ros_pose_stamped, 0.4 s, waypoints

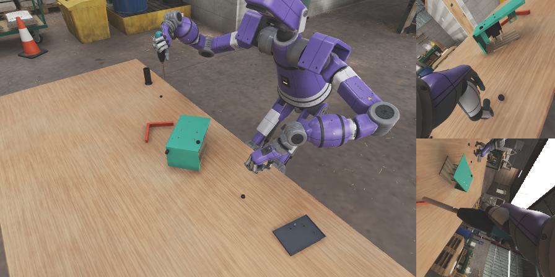R 567 -362 355, 94 -6 -34, 6 100 0, 0, tips 65 96 78, 21 36 85, 5 31 77, -12 23 56. L 467 262 40, 2 -1 -100, -86 51 -3, 13, tips 17 -27 106, 17 -67 108, 6 -43 74, -10 -40 66. Base. Camera 1072 741 845, -46 -61 -65, -80 60 0
right_pose: {position: {x: 0.5670, y: -0.3620, z: 0.3550}, orientation: {x: 0.025, y: 0.819, z: -0.019, w: 0.574}}
right_gripper: {position: 0.0000}
right_thumb: {thumb_x: 0.0648, thumb_y: 0.0962, thumb_z: 0.0781}
right_index: {index_x: 0.0205, index_y: 0.0355, index_z: 0.0848}
right_middle: {middle_x: 0.0046, middle_y: 0.0312, middle_z: 0.0771}
right_ring: {ring_x: -0.0116, ring_y: 0.0227, ring_z: 0.0564}
left_pose: {position: {x: 0.4673, y: 0.2615, z: 0.0399}, orientation: {x: -0.496, y: 0.868, z: -0.011, w: 0.007}}
left_gripper: {position: 0.0131}
left_thumb: {thumb_x: 0.0172, thumb_y: -0.0268, thumb_z: 0.1061}
left_index: {index_x: 0.0173, index_y: -0.0666, index_z: 0.1079}
left_middle: {middle_x: 0.0062, middle_y: -0.0432, middle_z: 0.0740}
left_ring: {ring_x: -0.0100, ring_y: -0.0401, ring_z: 0.0662}
base: {forward: 0.0000, left: 0.0000, turn_left: 0.000}

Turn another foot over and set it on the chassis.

right_pose: {position: {x: 0.5664, y: -0.3618, z: 0.3558}, orientation: {x: 0.025, y: 0.820, z: -0.019, w: 0.571}}
right_thumb: {thumb_x: 0.0642, thumb_y: 0.0955, thumb_z: 0.0796}
right_index: {index_x: 0.0210, index_y: 0.0353, index_z: 0.0756}
right_middle: {middle_x: 0.0048, middle_y: 0.0327, middle_z: 0.0688}
right_ring: {ring_x: -0.0113, ring_y: 0.0272, ring_z: 0.0508}
left_pose: {position: {x: 0.4610, y: 0.2531, z: 0.0257}, orientation: {x: -0.482, y: 0.847, z: 0.101, w: 0.200}}
left_gripper: {position: 0.0137}
left_thumb: {thumb_x: 0.0171, thumb_y: -0.0268, thumb_z: 0.1060}
left_index: {index_x: 0.0171, index_y: -0.0664, index_z: 0.1078}
left_middle: {middle_x: 0.0062, middle_y: -0.0433, middle_z: 0.0742}
left_ring: {ring_x: -0.0100, ring_y: -0.0397, ring_z: 0.0662}
base: {forward: -0.0001, left: 0.0002, turn_left: 0.000}
